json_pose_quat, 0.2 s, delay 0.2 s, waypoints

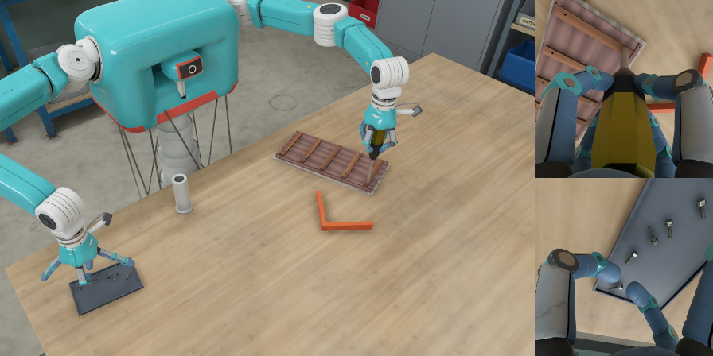R 418 -487 30, 0 0 -100, 87 -49 0, 12, tips 0 -13 111, 96 0 109, 0 12 111, -96 0 109. L 634 244 153, 1 0 -100, 100 8 1, 26, tips 0 21 120, 21 0 121, 0 -19 120, -19 0 120. Base. Camera 1157 -585 903, -55 48 -68, 66 75 0
{"right": {"position": [0.418, -0.487, 0.030], "rotation": [0.001, -0.864, -0.504, -0.003], "gripper": 0.012, "thumb": [0.000, -0.013, 0.111], "index": [0.096, 0.000, 0.109], "middle": [0.000, 0.012, 0.111], "ring": [-0.096, 0.000, 0.109]}, "left": {"position": [0.634, 0.244, 0.153], "rotation": [0.003, 0.677, 0.736, 0.001], "gripper": 0.026, "thumb": [0.000, 0.021, 0.120], "index": [0.021, 0.000, 0.121], "middle": [0.000, -0.019, 0.120], "ring": [-0.019, 0.000, 0.120]}, "base": [0.000, 0.000, 0.000]}

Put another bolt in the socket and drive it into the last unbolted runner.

{"right": {"position": [0.419, -0.486, 0.027], "rotation": [0.001, -0.864, -0.504, -0.002], "thumb": [0.000, -0.013, 0.110], "middle": [0.000, 0.013, 0.111]}, "left": {"position": [0.634, 0.244, 0.147], "rotation": [0.000, 0.677, 0.736, -0.001], "gripper": 0.012, "thumb": [0.001, -0.004, 0.105], "index": [-0.018, 0.005, 0.091], "middle": [0.003, 0.014, 0.096], "ring": [0.015, 0.005, 0.093]}}
